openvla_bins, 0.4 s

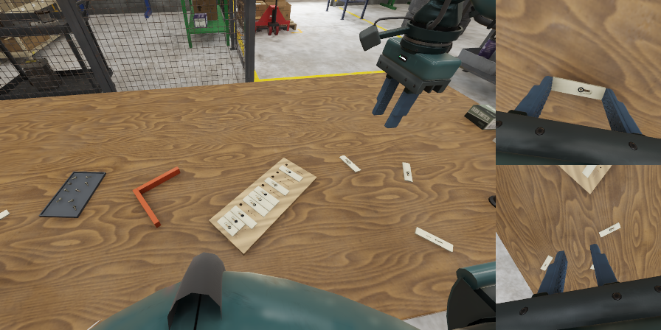R 268 -97 422, 0 69 72, -14 -71 69, 34. L -564 225 408, -4 70 71, 94 -22 26, 72. Base. Camera 480, 0 -69 -72

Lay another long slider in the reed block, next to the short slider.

128 128 128 128 128 128 79 128 121 121 128 128 128 157 128 128 128
